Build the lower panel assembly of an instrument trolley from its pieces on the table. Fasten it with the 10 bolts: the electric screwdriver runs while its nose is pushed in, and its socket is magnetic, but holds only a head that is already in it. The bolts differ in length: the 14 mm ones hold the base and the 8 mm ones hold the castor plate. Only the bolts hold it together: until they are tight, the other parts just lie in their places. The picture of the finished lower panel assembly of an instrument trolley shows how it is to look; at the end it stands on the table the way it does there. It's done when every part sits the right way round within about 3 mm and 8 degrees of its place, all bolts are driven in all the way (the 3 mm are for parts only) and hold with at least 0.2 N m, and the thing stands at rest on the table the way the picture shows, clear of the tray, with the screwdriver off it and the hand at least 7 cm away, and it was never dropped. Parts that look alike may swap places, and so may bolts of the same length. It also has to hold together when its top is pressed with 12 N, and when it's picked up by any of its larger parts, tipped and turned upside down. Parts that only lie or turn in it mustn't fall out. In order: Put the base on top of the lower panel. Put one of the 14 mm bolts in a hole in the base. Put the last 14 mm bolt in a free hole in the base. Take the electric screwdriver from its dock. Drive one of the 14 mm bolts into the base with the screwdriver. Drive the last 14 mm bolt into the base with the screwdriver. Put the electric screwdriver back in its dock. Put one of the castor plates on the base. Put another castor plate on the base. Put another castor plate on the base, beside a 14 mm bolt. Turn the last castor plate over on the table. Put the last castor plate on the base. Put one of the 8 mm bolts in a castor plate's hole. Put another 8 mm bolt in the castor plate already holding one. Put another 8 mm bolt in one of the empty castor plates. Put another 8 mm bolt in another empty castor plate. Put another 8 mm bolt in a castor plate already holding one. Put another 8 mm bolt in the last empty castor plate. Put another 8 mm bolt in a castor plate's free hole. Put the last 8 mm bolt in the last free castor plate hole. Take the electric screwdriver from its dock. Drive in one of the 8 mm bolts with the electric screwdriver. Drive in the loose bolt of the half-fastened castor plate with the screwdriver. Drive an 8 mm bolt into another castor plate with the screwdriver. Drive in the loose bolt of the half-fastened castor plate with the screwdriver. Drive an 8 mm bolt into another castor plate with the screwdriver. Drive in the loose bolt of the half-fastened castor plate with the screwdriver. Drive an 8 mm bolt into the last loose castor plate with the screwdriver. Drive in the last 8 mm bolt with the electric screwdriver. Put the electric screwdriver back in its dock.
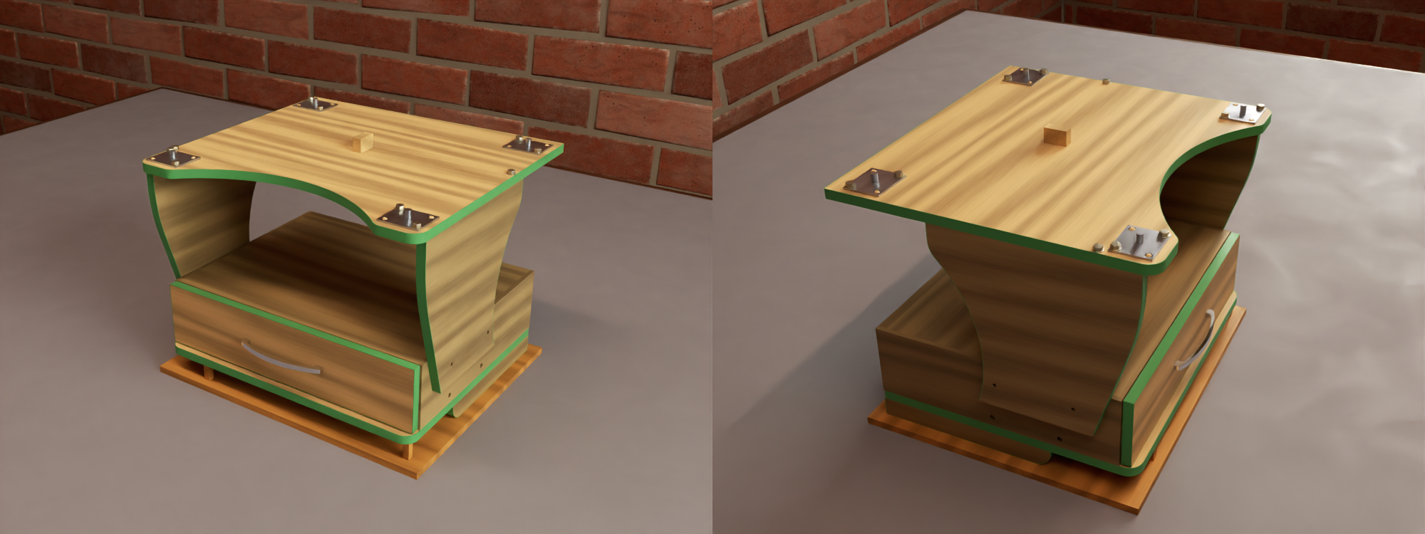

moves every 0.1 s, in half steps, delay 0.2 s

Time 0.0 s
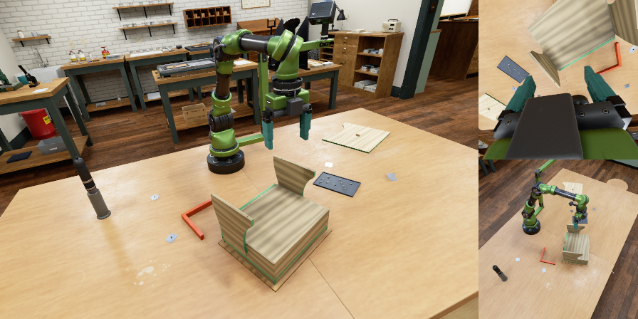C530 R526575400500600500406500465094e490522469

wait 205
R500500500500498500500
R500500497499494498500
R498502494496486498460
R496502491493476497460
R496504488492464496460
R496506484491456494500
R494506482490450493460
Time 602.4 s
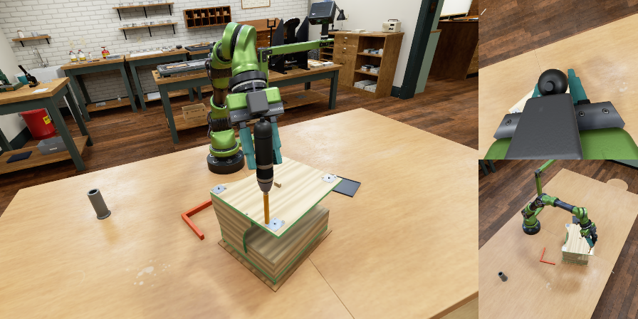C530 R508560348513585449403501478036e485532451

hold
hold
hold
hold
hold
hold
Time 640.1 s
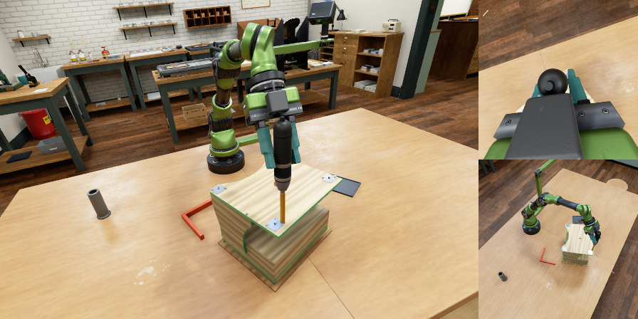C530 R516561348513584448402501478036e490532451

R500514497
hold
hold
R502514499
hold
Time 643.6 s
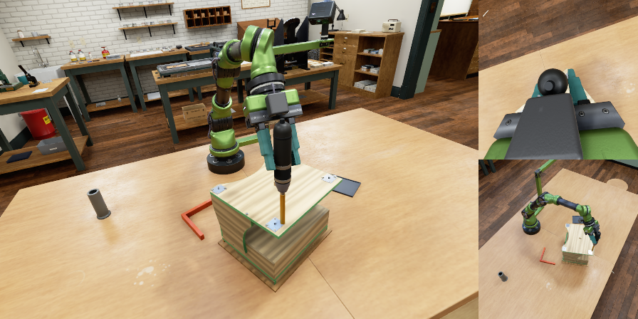C530 R516561348513584448402501478036e489532452

hold
hold
hold
hold
hold
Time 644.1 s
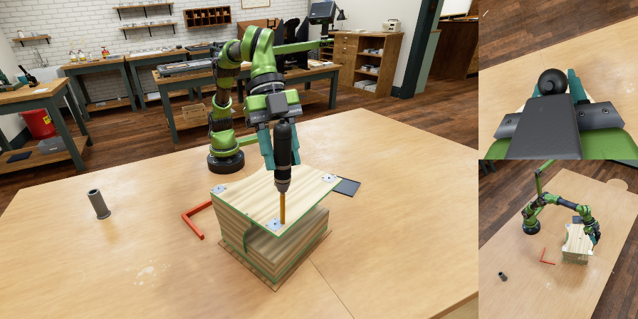C530 R516561348513584448402501478036e489532452

hold
hold
hold
hold
hold
hold
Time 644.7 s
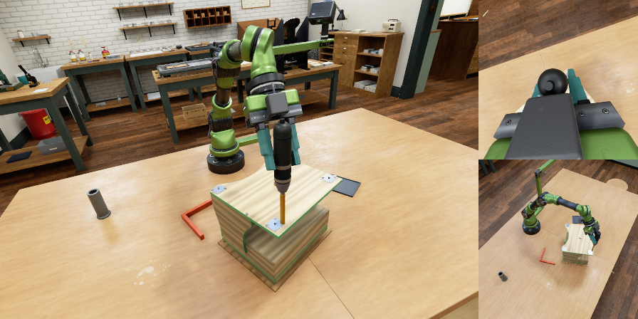C530 R516561348513584448402501478036e489532452

hold
hold
hold
hold
hold
hold
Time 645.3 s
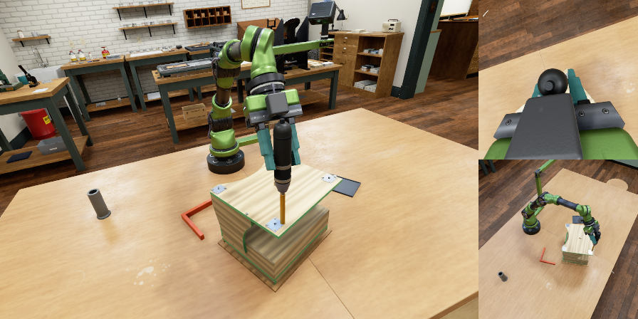C530 R516561348513584448402501478036e489532452

hold
hold
hold
hold
hold
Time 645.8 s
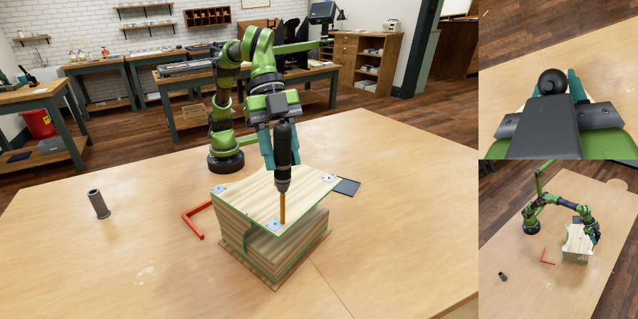C530 R516561348513584448402501478036e489532452

hold
hold
hold
hold
hold
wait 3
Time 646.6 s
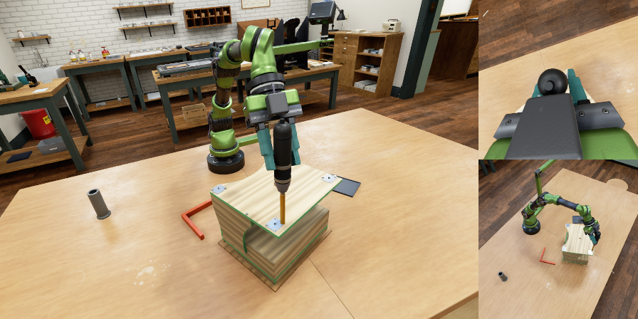C530 R516561348513584448402501478036e489532452

hold
hold
hold
hold
hold
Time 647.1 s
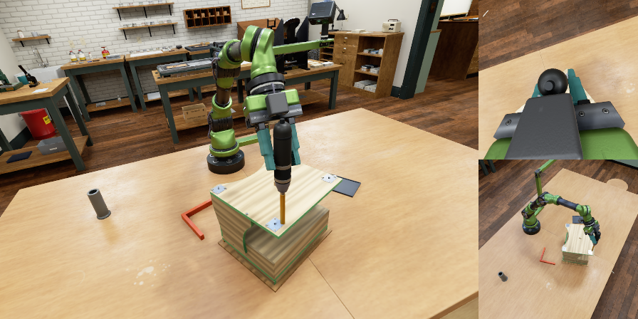C530 R516561348513584448402501478036e489532452

hold
hold
hold
hold
hold
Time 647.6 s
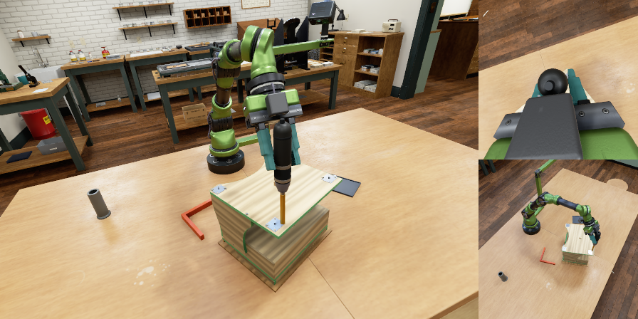C530 R516561348513584448402501478036e489532452

hold
hold
hold
hold
hold
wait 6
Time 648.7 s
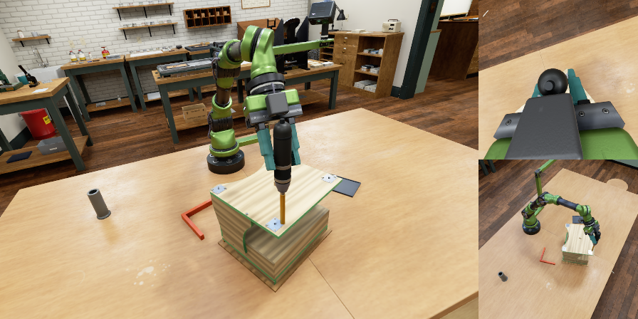C530 R516561348513584448402501478036e489532452

hold
hold
hold
hold
hold
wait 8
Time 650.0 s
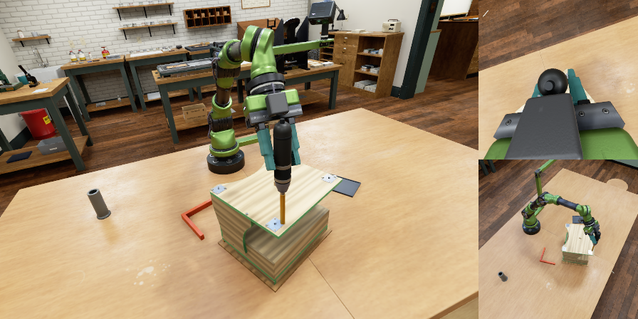C530 R516561348513584448402501478036e489532452

hold
hold
hold
hold
hold
hold
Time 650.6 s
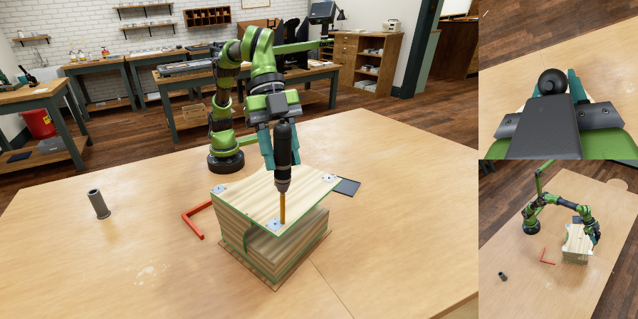C530 R516561348513584448402501478036e489532452

hold
hold
hold
hold
hold
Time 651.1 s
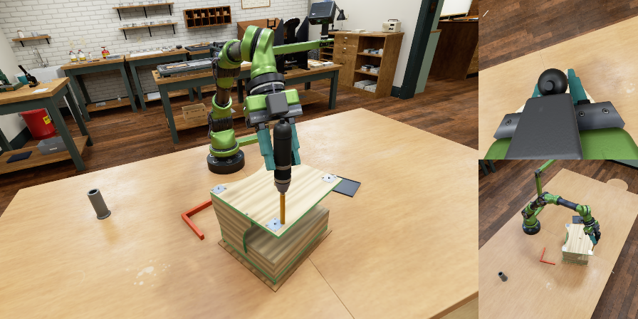C530 R516561348513584448402501478036e489532452

hold
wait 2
R502512496
R502508499
R502500499
R503494500
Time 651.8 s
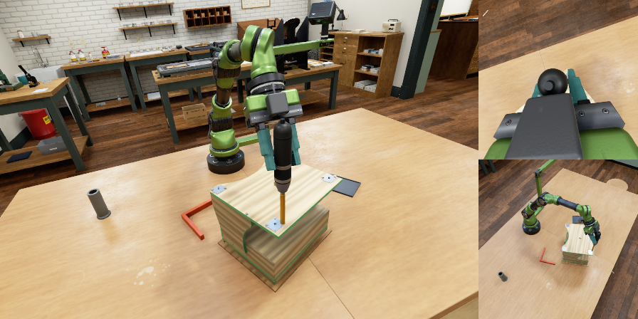C530 R516561348513584448402501478036e490532451

R504486502
R509476513
R520464528
R530468542
R542476558
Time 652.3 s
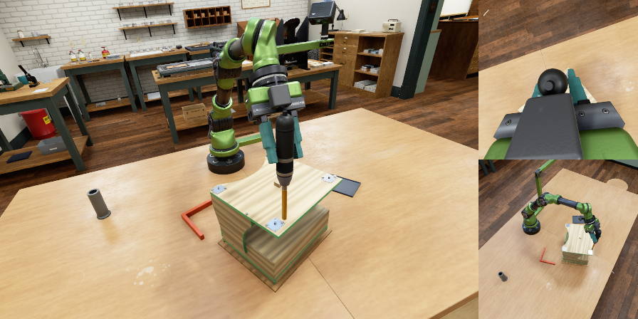C530 R519557351513585448402501478036e491532452

R552484569
R555494574501500502500
R556502578
R557508580
R555510574
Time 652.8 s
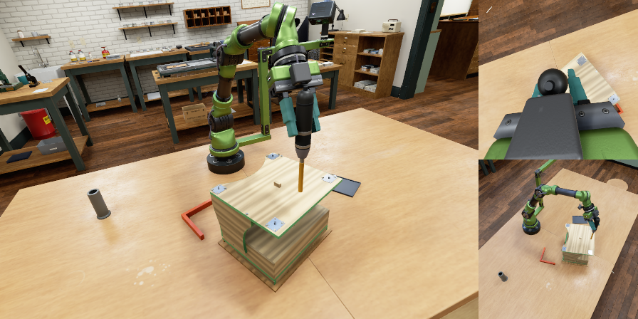C530 R532554369512585448402500478036e492524467

R551512564
R541508550
R527504535
R515502521
R507502510
